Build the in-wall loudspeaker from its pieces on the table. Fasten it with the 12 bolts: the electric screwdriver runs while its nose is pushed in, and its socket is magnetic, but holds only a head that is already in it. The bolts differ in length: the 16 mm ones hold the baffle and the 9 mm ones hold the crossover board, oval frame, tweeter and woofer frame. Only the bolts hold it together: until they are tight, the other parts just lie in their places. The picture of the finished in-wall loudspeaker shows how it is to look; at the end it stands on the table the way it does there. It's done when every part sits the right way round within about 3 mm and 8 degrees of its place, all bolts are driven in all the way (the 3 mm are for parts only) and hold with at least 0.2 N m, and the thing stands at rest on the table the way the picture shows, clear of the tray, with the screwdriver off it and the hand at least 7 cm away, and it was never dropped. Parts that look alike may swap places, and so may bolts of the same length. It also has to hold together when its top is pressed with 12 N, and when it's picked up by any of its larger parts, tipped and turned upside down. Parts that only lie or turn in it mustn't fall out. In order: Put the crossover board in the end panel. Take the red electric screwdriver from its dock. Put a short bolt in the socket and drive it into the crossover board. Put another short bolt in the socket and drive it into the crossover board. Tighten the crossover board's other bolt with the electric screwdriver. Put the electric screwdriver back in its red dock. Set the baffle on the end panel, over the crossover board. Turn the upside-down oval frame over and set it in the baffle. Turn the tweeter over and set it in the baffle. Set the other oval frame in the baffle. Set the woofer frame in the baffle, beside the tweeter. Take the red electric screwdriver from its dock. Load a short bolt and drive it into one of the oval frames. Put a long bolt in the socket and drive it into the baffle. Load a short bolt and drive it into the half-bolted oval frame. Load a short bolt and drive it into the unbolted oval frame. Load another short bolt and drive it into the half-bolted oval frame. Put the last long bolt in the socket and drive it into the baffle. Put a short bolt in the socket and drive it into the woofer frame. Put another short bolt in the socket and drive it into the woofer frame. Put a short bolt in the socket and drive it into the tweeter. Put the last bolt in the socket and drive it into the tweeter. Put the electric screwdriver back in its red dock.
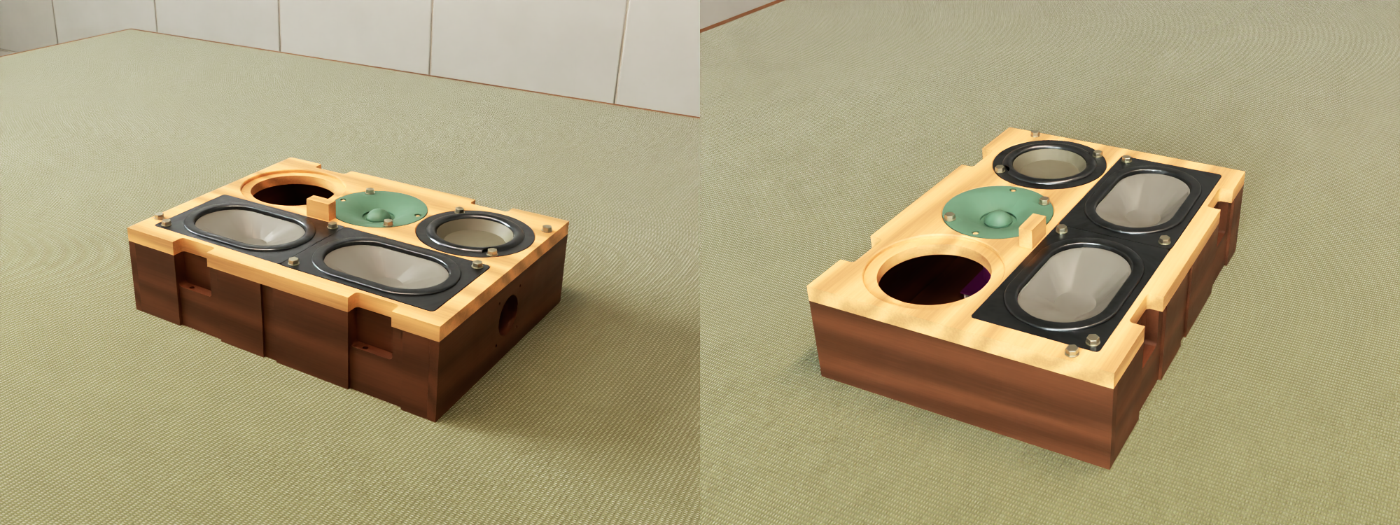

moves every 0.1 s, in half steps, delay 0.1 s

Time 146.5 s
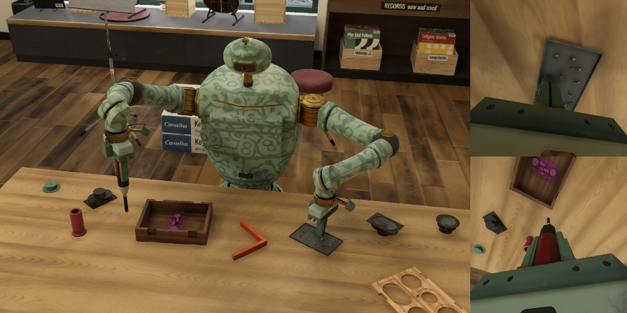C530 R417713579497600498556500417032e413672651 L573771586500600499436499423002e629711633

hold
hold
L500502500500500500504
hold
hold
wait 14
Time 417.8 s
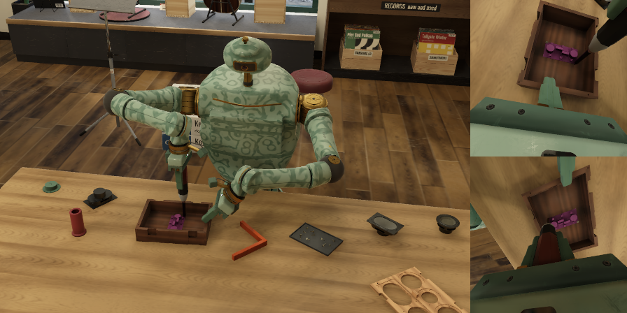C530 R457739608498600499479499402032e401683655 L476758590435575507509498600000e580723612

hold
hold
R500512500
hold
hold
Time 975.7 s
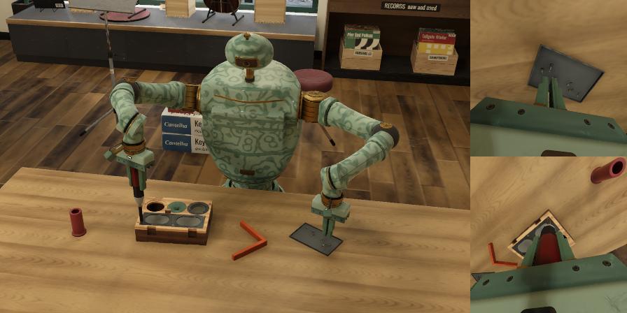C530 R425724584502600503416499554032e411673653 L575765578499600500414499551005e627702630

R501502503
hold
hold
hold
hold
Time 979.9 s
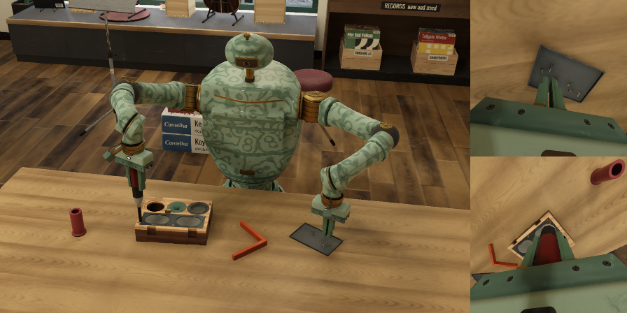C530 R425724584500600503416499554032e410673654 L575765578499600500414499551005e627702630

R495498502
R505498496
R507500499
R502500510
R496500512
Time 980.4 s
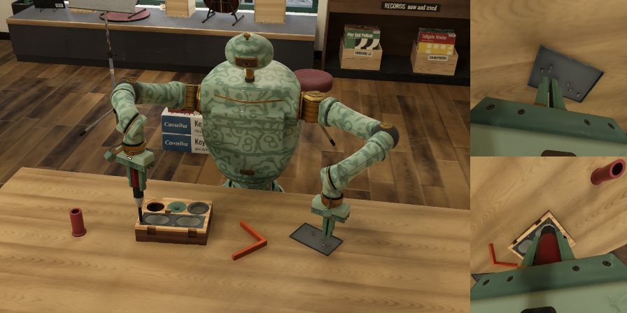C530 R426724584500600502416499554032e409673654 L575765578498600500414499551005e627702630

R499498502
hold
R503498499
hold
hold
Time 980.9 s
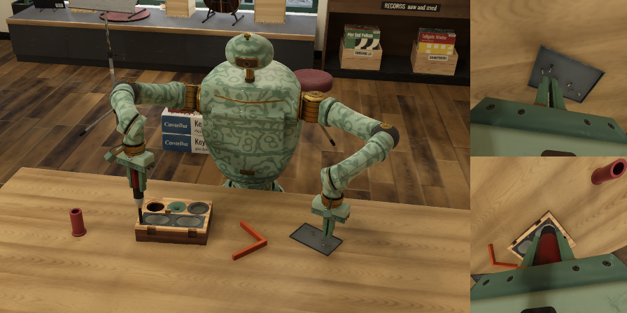C530 R425725584500600502416499554032e410673654 L575765578499600500414499551005e627702630

hold
hold
R501498503
R501502503
R501506503
R501508503
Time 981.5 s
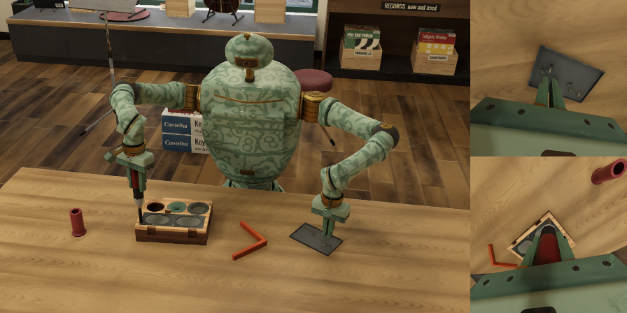C530 R425725584501600502416499554032e410674654 L575765578499600500414499551005e627702630

R501512503
R501514503
R501514503
hold
R498512504
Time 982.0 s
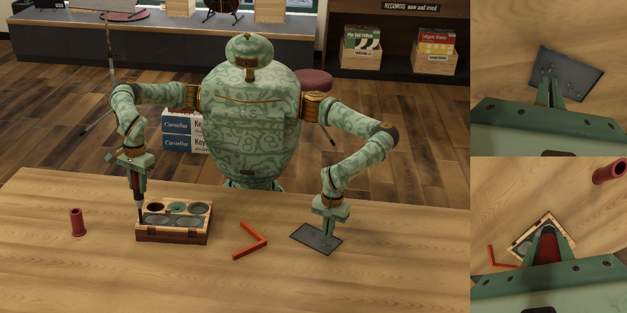C530 R426726584500600501416499554032e409674654 L575765578499600500414499551005e627702630

hold
hold
hold
hold
hold
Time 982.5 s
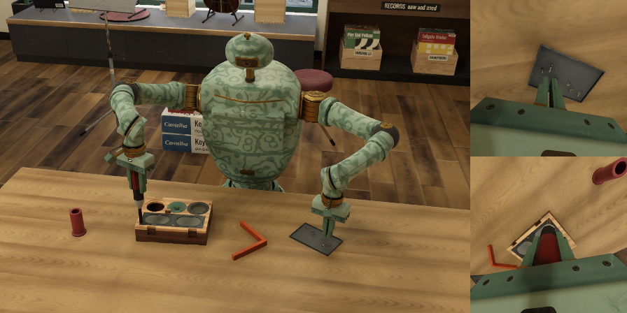C530 R425726584500600501416500554032e409675654 L575765578498600500414499551005e627702630

hold
hold
hold
R501510503
hold
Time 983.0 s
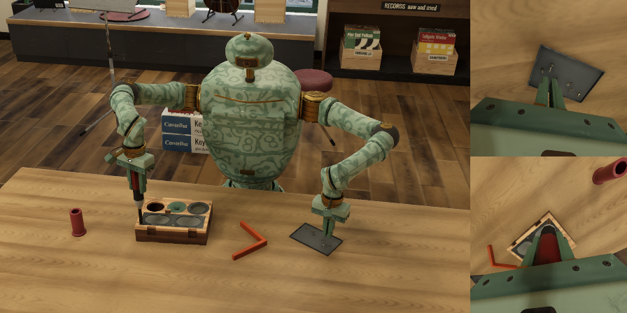C530 R425726584501600501416500554032e409675654 L575765578499600500414499551005e627702630

R501512503
hold
hold
hold
hold
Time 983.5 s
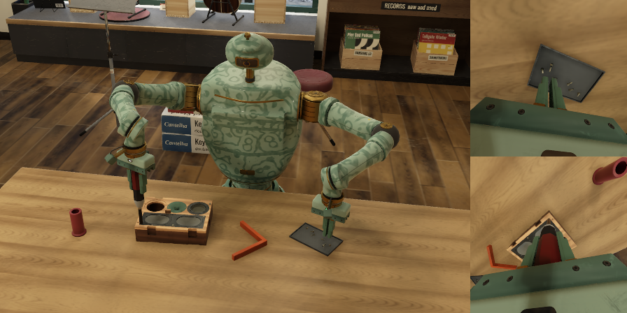C530 R425727584500600501416500554032e409675654 L575765578498600500414499551005e627702630

hold
hold
hold
hold
hold
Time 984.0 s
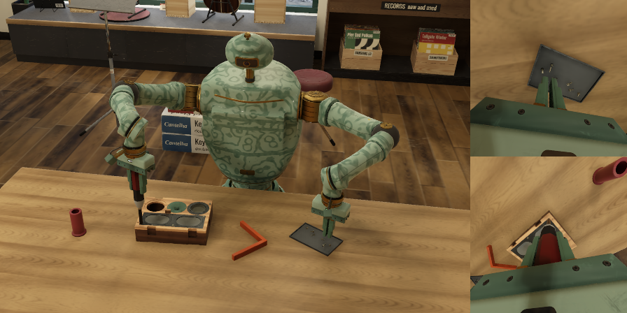C530 R425727584500600501416499554032e409675654 L575765578499600500414499551005e627702630

hold
hold
hold
hold
hold
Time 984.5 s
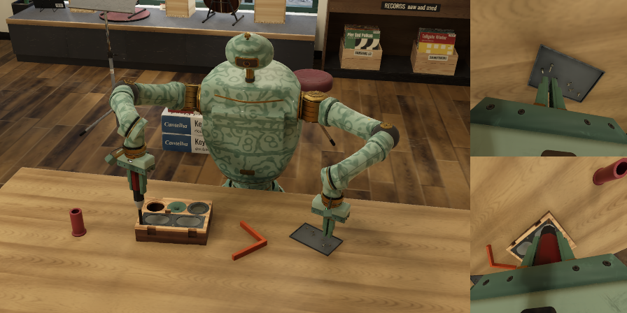C530 R425727584500600501415499553032e409675654 L575765578499600500414499551005e627702630

hold
hold
hold
hold
hold
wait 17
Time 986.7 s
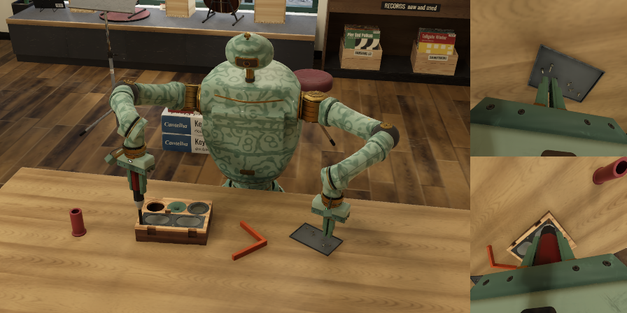C530 R425727584500600501416500554032e409675654 L575765578499600500414499551005e627702630

hold
hold
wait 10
R501502503 L508494502501484498500
R501492503 L516490504501466498500
R501480503 L519490503500462500500
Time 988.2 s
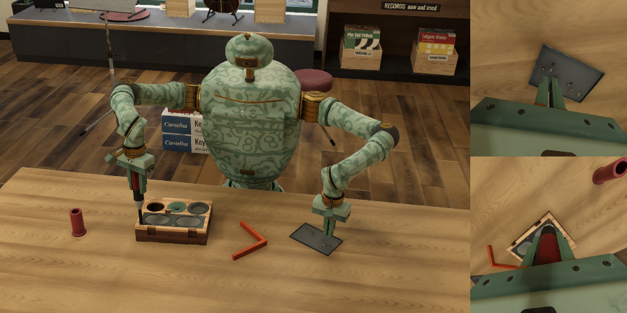C530 R425726584500600502416499554032e409675654 L576764578499600500410499544005e627702630

R501470503 L515498501500470500500
R500462504 L510502503500482500500
R501468503 L503506504500492500500
hold
R500492500
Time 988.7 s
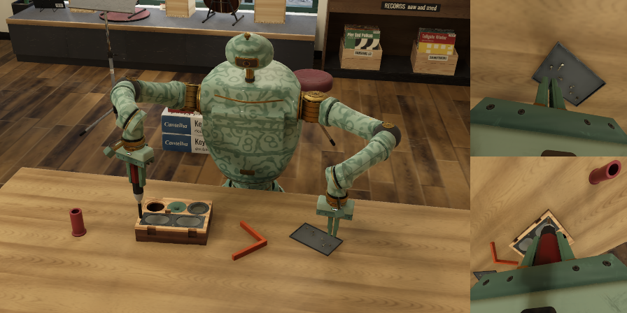C530 R426720584501600503416499554032e411671654 L579765578499600500404499526005e629702632

hold
hold
hold
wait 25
L501506498
L499522493
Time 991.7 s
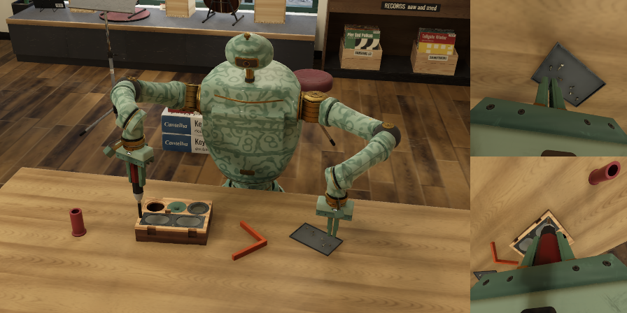C530 R425720584501600503416499554032e411671654 L579765578499600500404499527005e628702632

L497532487
L497526492
L499516497
L499508502
L501506503
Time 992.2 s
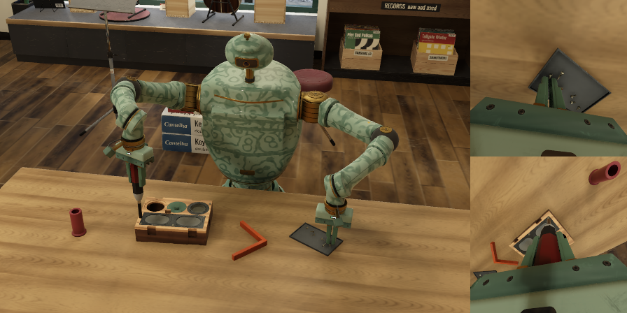C530 R425720584501600503416499554032e411671654 L578771576499600501404499527005e627705630

L499502502
hold
hold
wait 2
L501500503500500500497
hold
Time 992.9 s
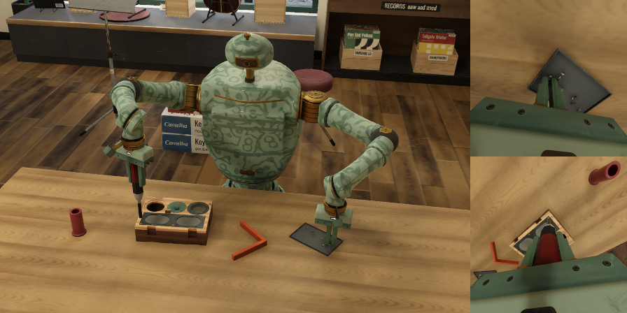C530 R425720584501600503416499554032e411671654 L578771576499600500404499527005e627705630

hold
hold
hold
L499500502500500500504
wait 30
L502500501
hold
hold
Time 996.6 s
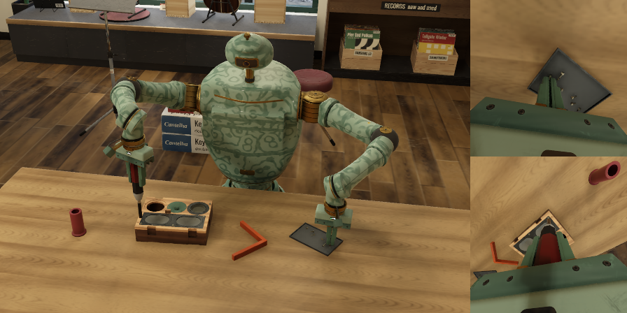C530 R425720584501600503416499554032e411671654 L578771576499600500404499527002e627705630

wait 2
R504496502 L500498500
R513492505500498500500 L502494501
R527484509500496500500 L499488502
R553474516498492499500 L495478504500502504500
R575470520498490499500 L485472508502508510500
R592474527500488500500 L462472517504518522500
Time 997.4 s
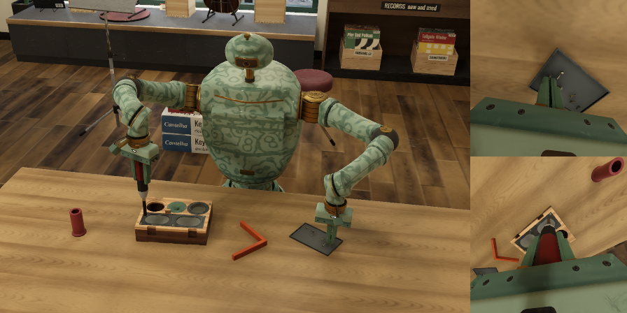C530 R431718586501600502414500551032e412670654 L578769576498600500404498527002e627705631

R600480529502488501500 L437474526505530534500
R603486531500486500500 L415476535505538547500
R603492531501486498500 L400478541503544555500
R602494530501486498500 L394480544498546562500
R602494530500486500500 L394480544494544564500
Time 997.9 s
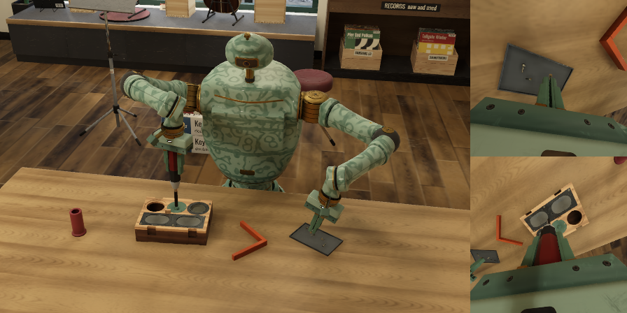C530 R456714592500600502409499541032e418666652 L561763584468594509420468551002e628707632

R604490529500486500500 L398480546489542566500
R604486529500486500500 L398478546486538567500
R603484528501486498500 L400476545480534569500e495550509
R601484527499486497500 L404474543478530570500
R602484525498486499500 L407474542476526569500
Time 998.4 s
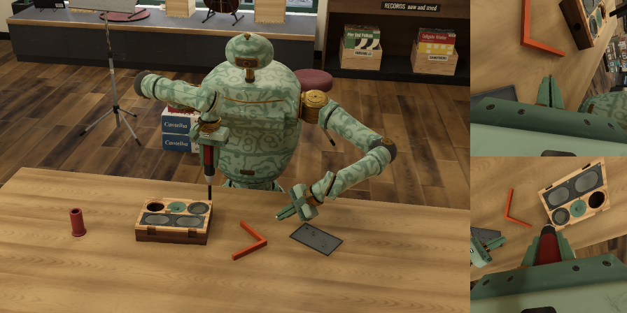C530 R486712600500600503404499528032e434663646 L532756597423561521477443579002e628721634

R600484524500486500500 L412474540475522566500
R587488522500488500500 L427474532475514557500
R569494520499490497500 L445476524482508545500
R541502512 L468480515489504526500
R518508505500498500500 L485484508496502512500
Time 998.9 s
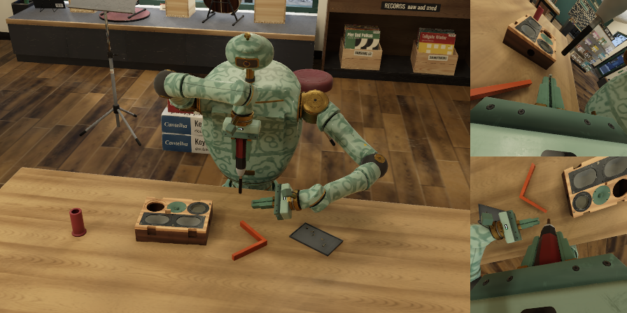C530 R506709605500600502402499518032e447661644 L515751605407526526513457589002e623734636

R504510500 L494488504
R500506500 L496492503
hold
hold
hold
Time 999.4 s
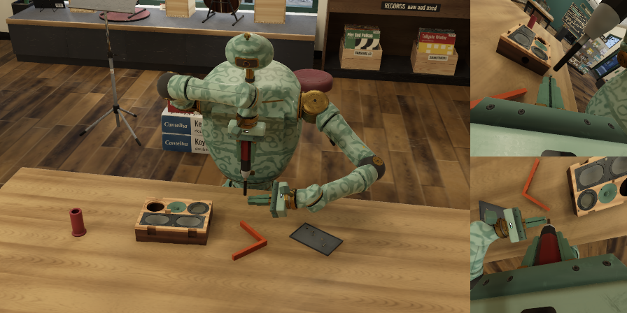C530 R509712605500600502401499517032e449663643 L513748605406521526516459590002e622736636

hold
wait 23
R501496503500498500504
R509500500498472499500
R518502496498438499500
R516506495498416499500
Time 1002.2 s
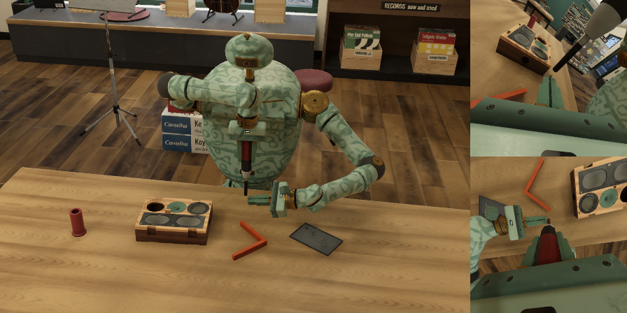C530 R510712604500600502400500504032e449663643 L513748605406521526516459590002e622736636

R508508497500414500500
R500506500500476500500
R499500502500558500500
R500498500498608499500
R500496500498620499500
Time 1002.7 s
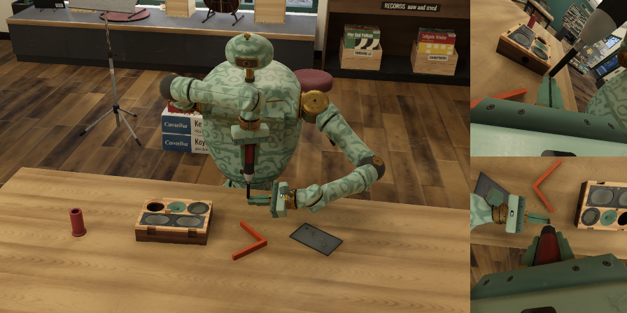C530 R511714603500600502400500492032e451664642 L513748605406521526516459590002e622736636

R498498499500620500500 L499498502495500502500
R497498501500618500500 L499498502490502502500
R497498501497582501500 L500498500483502502500
R499498502 L498498499475500505500
R500498500499468502500 L500498500470500507500
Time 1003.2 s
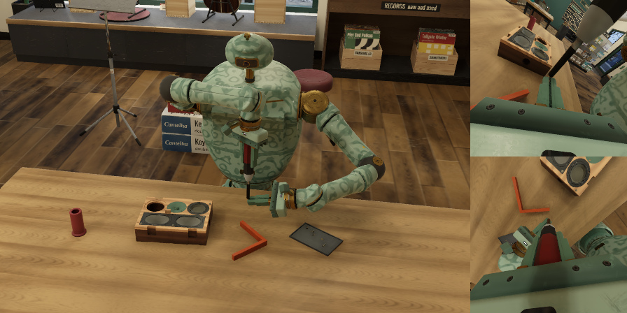C530 R512714604502600501431500573032e451665641 L513748605406522525516467593002e622736636

R500498500499414502500 L501498498468500506500
R500498500498386499500 L500496496469500504500
R502498501498380499500 L499498497470500505500
R502498501497380501500 L500498500478500504500
R504498502498382499500 L500498500487500503500
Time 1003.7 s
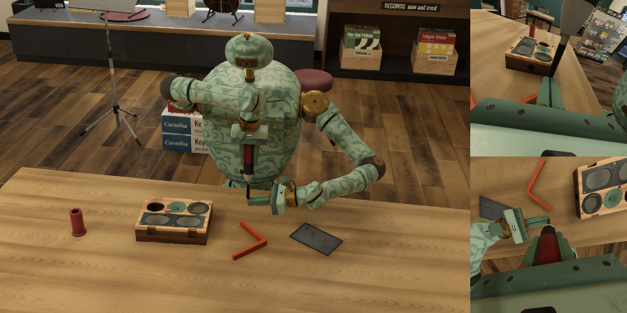C530 R511714603500600503400500500032e452664642 L513749604405524518517494598002e623737638

R502496501498418499500
hold
R502496501498532499500
R502496501498584499500
R499498502498614499500e496510495
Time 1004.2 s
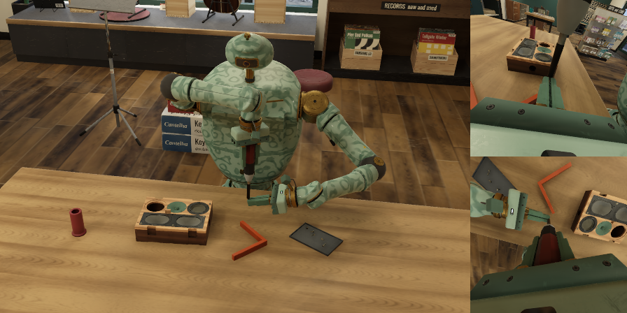C530 R512714603499600502404499471032e452663642 L513749604404524517517498599002e623737638

R498498504498620499500
R499498502498622499500
R499496502498618499500
R498498504500582500500 L501498503
R499498502500536500500
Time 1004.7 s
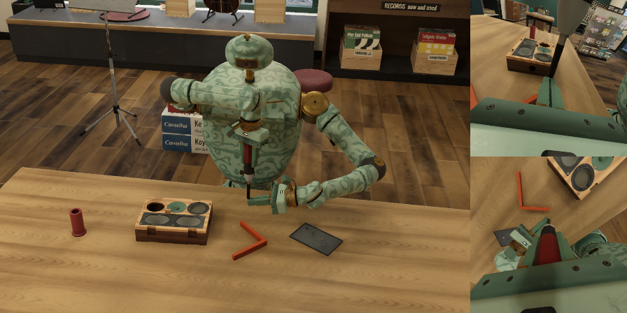C530 R512714604502600501430500571032e451665641 L513749604404524517517498598002e623738638

hold
hold
hold
R499498502
R499496502499500502490
hold
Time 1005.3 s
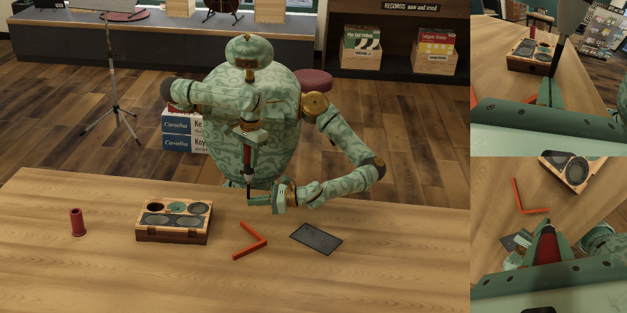C530 R512714604502600501432500574032e451665641 L513749604404524517517498598002e623738638

R499494502
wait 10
L501500503498500499514
L501500503498500499508
hold
hold
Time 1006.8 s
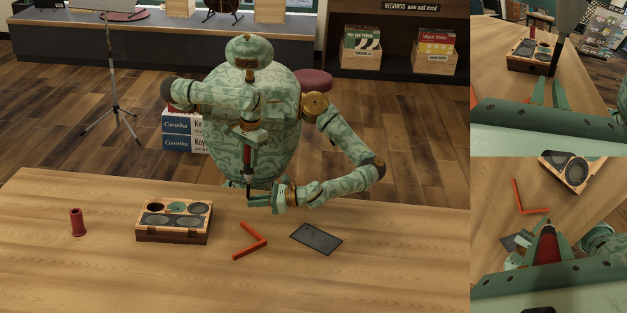C530 R512714604501600501432500574032e452665641 L513749604404524517517498599010e623738638

hold
hold
hold
hold
hold
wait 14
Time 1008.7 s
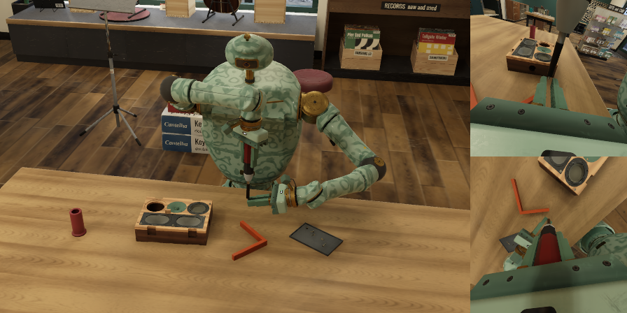C530 R512714604501600501432500574032e452665641 L513749604404524517517498599010e623738638

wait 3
R501494503
R501492503 L504498500
R495488502 L510500498501500498500
R486484502 L521502495505500494500
R469484500 L535506489511496483500
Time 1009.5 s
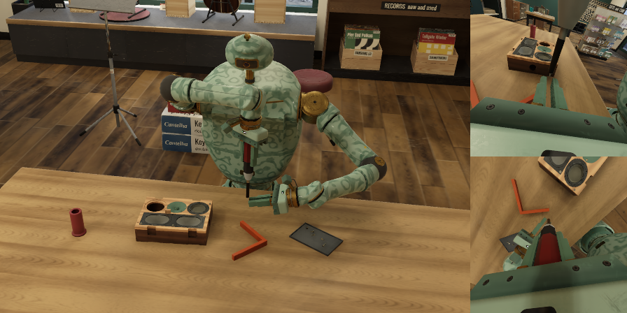C530 R511712604501600501432500574032e451664642 L515749604405525517517496598010e624737639

R444488496 L556514479518490464500e527442496
R420494493 L575522471526484448500
R406498490 L590524465533478436500
R400500489 L601526462534470430503
R395500489 L605526457531462426503
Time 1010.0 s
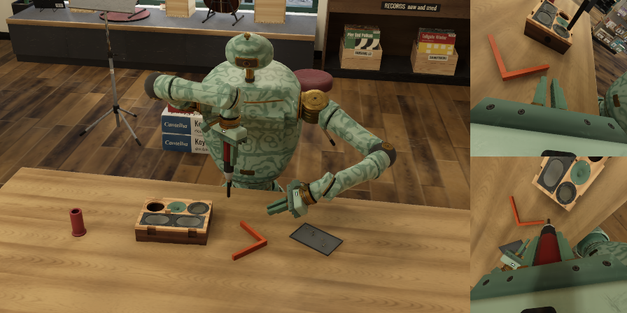C530 R493712602501600501432500574032e439663644 L531754597419557514498472596011e630724637

R393498490 L609524459529458427496
R391498489 L610520460524454427500
R392500487 L612518461517450428500
R395508489 L612516461510448429500
R403518491 L604514464504450435500
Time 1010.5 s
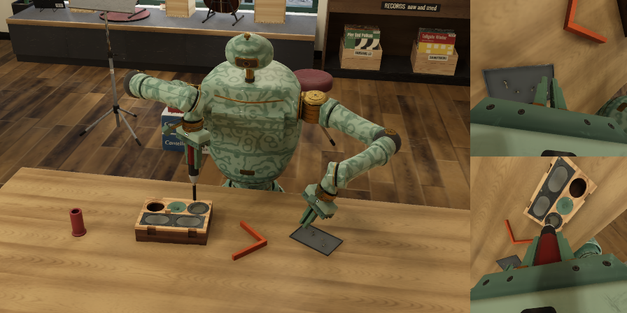C530 R463713599501600501432500574032e417665653 L562761584469595505436476573008e630707634

R417528491 L585510470499458445500
R440532494 L561510477498470461500
R468528497 L533512488498484477503
R487520500 L513512496499492488503
R496512500 L504508500498498495497
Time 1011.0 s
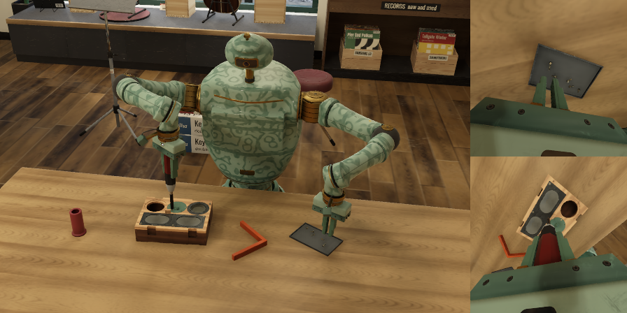C530 R449721597501600501432500574032e409670656 L576764579498600501416498555011e627704631

R500504500 L499504502
hold
hold
R501496503
hold
hold
